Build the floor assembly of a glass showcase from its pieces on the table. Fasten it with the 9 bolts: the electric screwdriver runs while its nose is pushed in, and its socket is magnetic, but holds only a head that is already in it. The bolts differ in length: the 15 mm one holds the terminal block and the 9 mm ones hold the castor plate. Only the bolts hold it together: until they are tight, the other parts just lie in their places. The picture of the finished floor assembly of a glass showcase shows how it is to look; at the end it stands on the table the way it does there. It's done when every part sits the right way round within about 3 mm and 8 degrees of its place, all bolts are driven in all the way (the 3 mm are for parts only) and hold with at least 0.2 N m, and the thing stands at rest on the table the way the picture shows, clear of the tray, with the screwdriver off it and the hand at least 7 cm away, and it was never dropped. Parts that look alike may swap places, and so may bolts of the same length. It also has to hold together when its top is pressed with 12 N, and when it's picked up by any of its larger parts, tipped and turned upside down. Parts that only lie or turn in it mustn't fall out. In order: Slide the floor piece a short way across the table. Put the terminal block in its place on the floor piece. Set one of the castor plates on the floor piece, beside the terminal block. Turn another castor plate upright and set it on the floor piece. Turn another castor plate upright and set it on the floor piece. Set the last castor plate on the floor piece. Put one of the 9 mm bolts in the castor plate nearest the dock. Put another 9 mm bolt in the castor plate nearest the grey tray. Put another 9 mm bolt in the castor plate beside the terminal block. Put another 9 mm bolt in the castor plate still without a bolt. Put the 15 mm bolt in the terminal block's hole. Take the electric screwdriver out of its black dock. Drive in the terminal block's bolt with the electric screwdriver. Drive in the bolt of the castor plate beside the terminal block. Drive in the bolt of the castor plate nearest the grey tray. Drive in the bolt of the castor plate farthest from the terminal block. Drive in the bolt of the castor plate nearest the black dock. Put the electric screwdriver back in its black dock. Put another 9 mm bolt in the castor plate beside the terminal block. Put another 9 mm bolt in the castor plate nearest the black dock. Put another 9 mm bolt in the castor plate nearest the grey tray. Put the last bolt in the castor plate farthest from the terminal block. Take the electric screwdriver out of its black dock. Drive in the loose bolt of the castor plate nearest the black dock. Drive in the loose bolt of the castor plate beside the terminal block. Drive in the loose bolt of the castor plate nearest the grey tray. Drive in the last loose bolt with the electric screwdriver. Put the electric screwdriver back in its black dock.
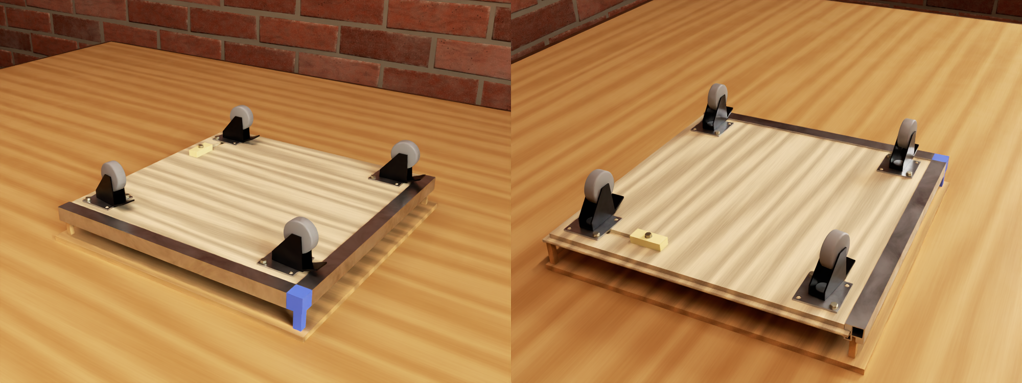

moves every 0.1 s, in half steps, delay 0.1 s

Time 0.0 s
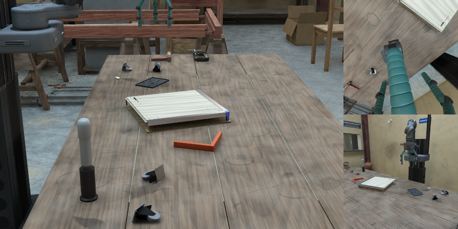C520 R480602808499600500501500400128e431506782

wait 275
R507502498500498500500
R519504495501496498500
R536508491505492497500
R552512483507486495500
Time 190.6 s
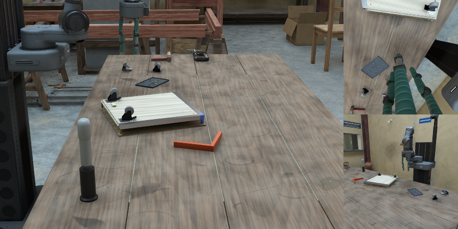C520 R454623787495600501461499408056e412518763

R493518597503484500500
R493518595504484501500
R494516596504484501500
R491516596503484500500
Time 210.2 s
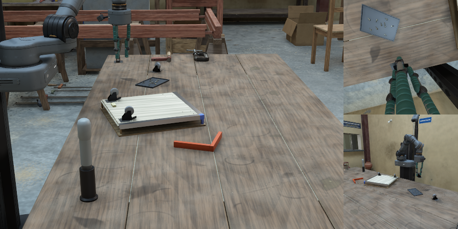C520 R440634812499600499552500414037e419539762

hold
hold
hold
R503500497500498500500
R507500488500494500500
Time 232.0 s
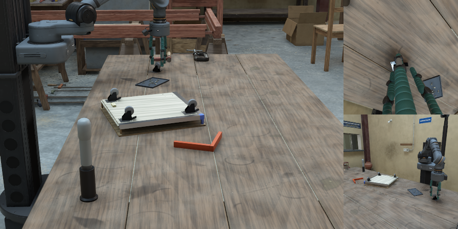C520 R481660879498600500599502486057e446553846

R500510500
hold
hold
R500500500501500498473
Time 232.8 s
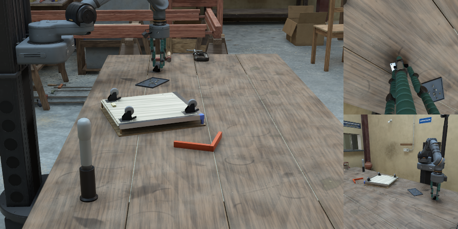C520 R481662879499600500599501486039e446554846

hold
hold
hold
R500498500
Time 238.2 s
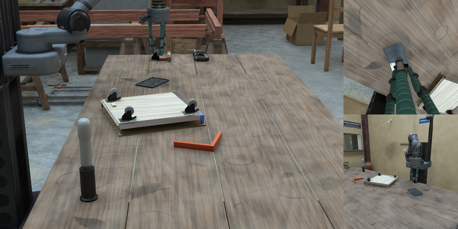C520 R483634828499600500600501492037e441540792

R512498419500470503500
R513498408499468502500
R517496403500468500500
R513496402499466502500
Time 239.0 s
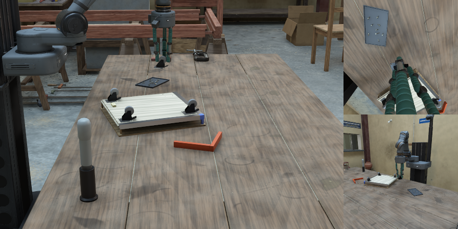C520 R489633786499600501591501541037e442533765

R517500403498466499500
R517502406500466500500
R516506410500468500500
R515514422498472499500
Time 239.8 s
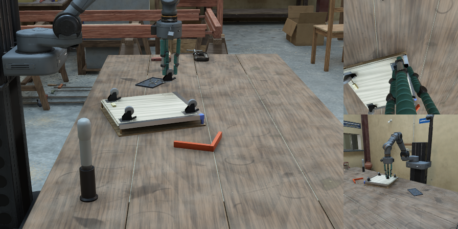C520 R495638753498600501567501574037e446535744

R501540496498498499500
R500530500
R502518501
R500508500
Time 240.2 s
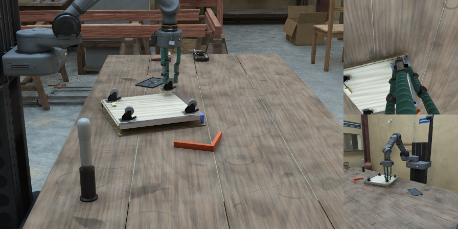C520 R496647751499600500565501576037e449538744

R500502500501500498500
hold
hold
hold
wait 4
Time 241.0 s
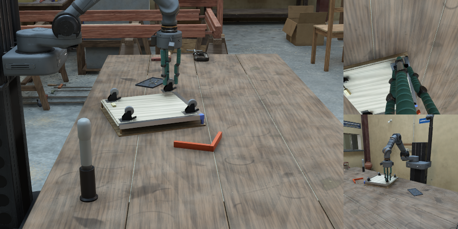C520 R496648751499600501566500576037e449538743

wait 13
R501502498
R503504497
R503506497
R504506495501500498500
R504506495
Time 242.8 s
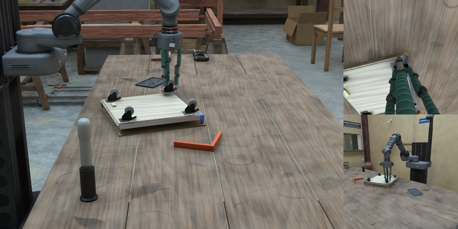C520 R496649751499600501566500576037e450539743

R502508494501498498500
R503510497
R500510500
R500508500
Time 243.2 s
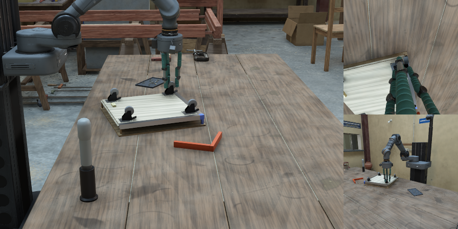C520 R497651750500600501565499576037e451540742

R500506500
R500504500
R500506500
hold
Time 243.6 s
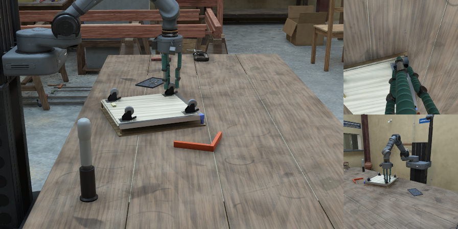C520 R497652750500600501565499576037e451540742

R500500500
hold
hold
hold
hold
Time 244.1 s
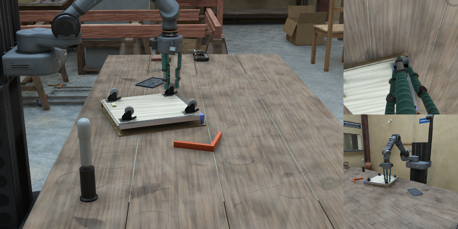C520 R497652750500600501565499576037e451540742

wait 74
R500500500500500500515
R498500499500500500512
hold
hold
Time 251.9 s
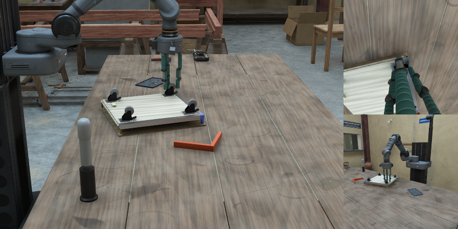C520 R497652750500600501565499576049e451540742

hold
hold
R503498500
R503492500
R500486500
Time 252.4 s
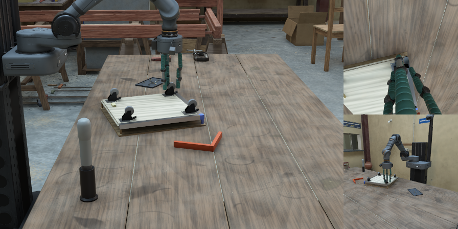C520 R497652750500600501565499576050e451540742

R497476500500502500500
R497464500
R498458506500510500500
R497458513502520501465
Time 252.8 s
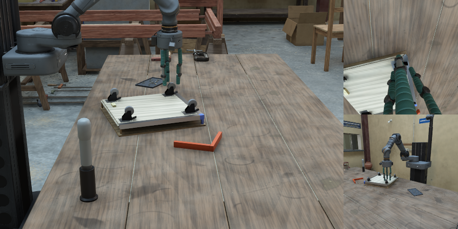C520 R496647750500600501566499576050e448538742

R497464523500532503500
R496472530499544502500
R495484537499554502500
R492496542499562504500
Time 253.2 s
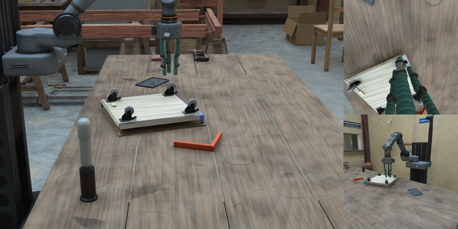C520 R496638754500600501582499558031e445534745

R493504543500566503500
R493506543499568502500
R492504545499568502500
R492504545499568502500
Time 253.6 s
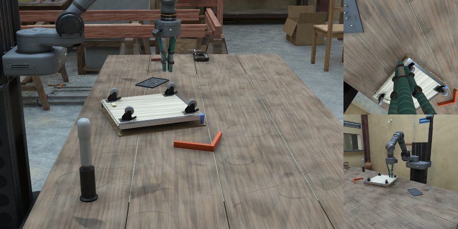C520 R494638764498600501599501511015e446534751

R492504545497568500500
R493502543497568500500
R493502546499568502500
R495504545499568502500
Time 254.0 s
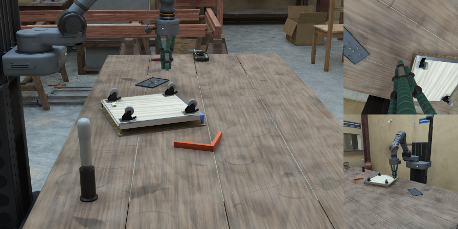C520 R492639774498600500592502460015e446534759

R493504543497568500500
R492502545497568500500
R492502545497568500500
R493504543497568500500
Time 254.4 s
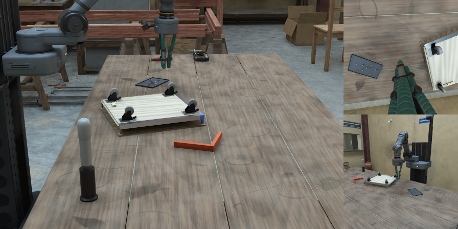C520 R491639784496600499559501419015e446535767

R494504542497568500500
R492502542497568500500
R490502544496568499500
R491504546496568499500
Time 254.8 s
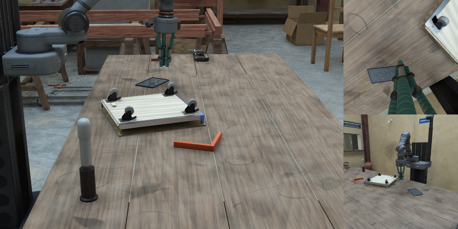C520 R489640793495600498511499401015e446536774

R493504546496568499500
R493504543496568499500
R493504543496568499500
R492504545496568499500
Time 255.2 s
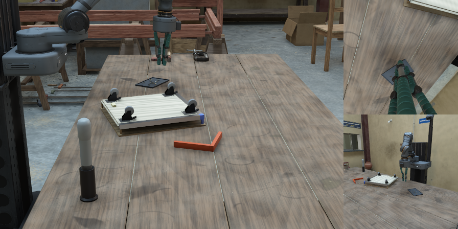C520 R487641803494600497459495409015e446538782

R492504545496568499500
R492504548494568498500
R493502546494568498500
R493502543494568498500
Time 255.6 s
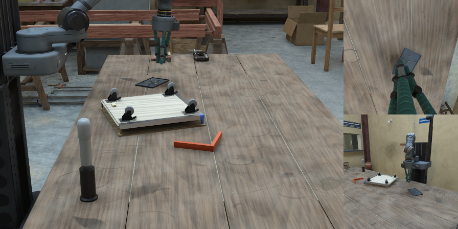C520 R485642813492600496419492442015e445541790

R494502542494568498500
R495504545494568498500
R495504545494566498500
R492506542494566498500
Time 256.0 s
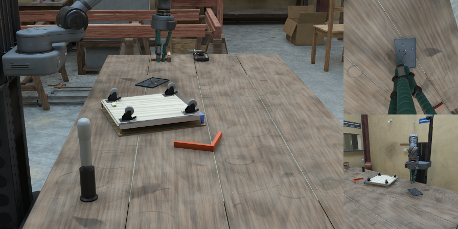C520 R484642822491600496402491484015e445544798

R491512539494560498500
R491522534494552498500
R491538524497540497500
R490550515498528499500
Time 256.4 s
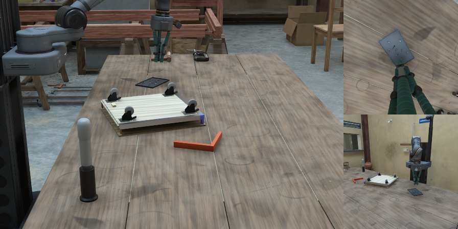C520 R482644831490599495406492532015e444549805

R492556506498516499500
R493560502
R496554499501502498500
R497540497
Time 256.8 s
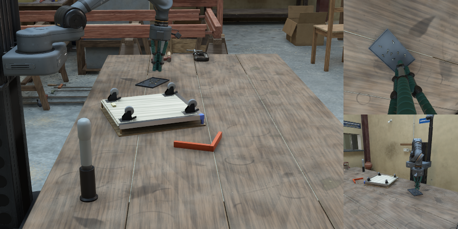C520 R480657834490599494413494549015e446554808

R498526499
R498514499
R500506500
hold
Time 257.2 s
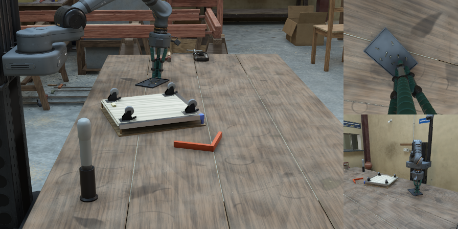C520 R479664833490599495413494550015e447556809

hold
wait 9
R498502499
R500504497
R501506496
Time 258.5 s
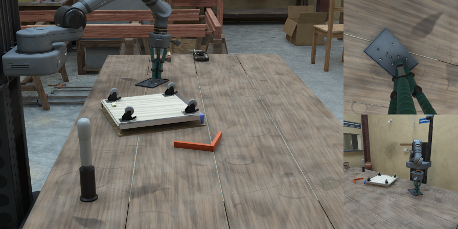C520 R479664833490599495413494550015e447557809

R504506495
R503506497
R501506498
R498506499
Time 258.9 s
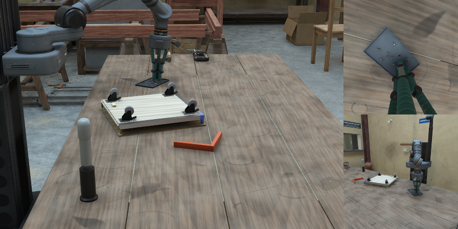C520 R480666832490599495413494550015e448557809

R498506499
R500506500
R500506500
R500506500
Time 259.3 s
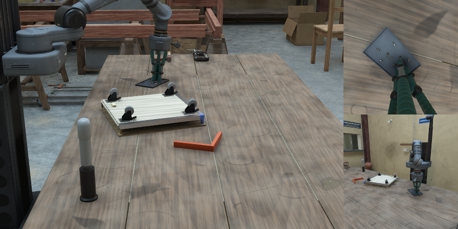C520 R480667832490599495413494550015e448558809

R500500500
hold
hold
hold
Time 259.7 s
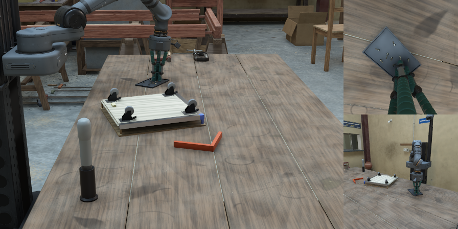C520 R480667832490599495413494550015e448558809

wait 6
R500500500500500500496
hold
R499500502500500500494
hold
hold
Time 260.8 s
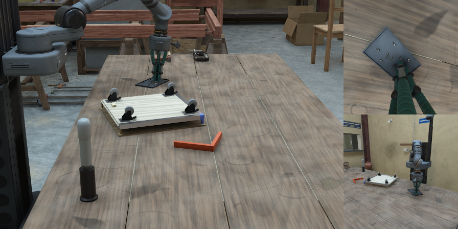C520 R480667832490599495413494550010e448558809

R500500500500500500497
hold
hold
hold
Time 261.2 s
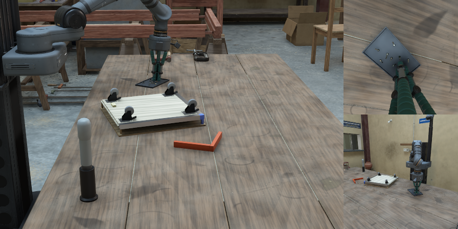C520 R479667832490599495413494550009e448558809

R502498501
R502494501
R500488500
R500482497
R500472497
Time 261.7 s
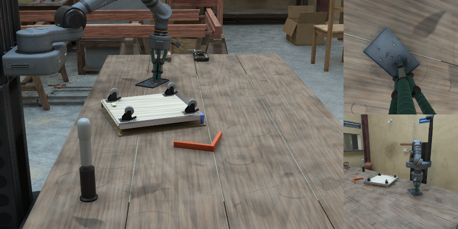C520 R480666832490599495413494550009e448557809

R501460498
R500446500
R500436500
R500430500
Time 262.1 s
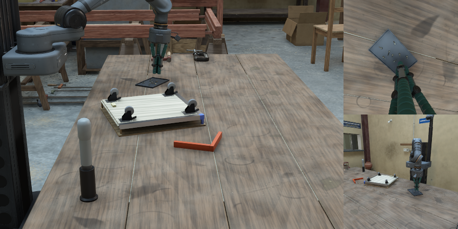C520 R480659832491599495413494550009e445552807

R500426500
R500434500
R500446500
R498468499
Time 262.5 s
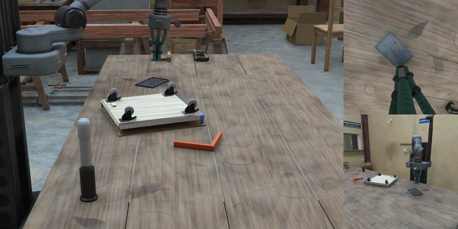C520 R480641832491599495413494550009e442545804

hold
hold
hold
hold
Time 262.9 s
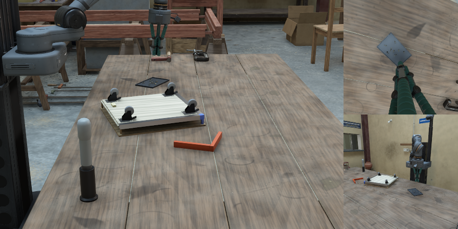C520 R480637832490599495413494550009e441544804

hold
hold
hold
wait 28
B500493500
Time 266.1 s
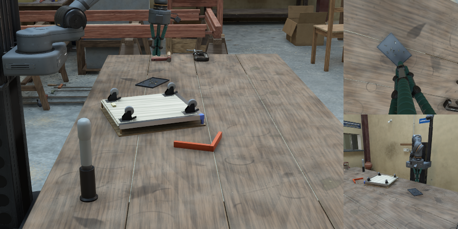C520 R480637832490599495413494550009e441544804

B500478500
B500463500
B500454500
B499454500
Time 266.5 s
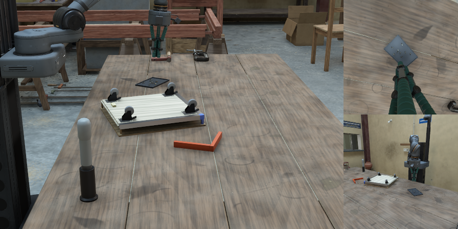C520 R480637821490599495413494550009e441544795

B499462500
B500476500
R501502506
hold
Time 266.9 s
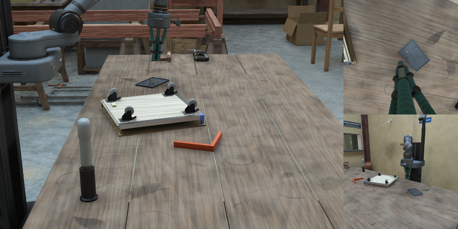C520 R480637805490599496413494550009e442544778

hold
hold
hold
hold
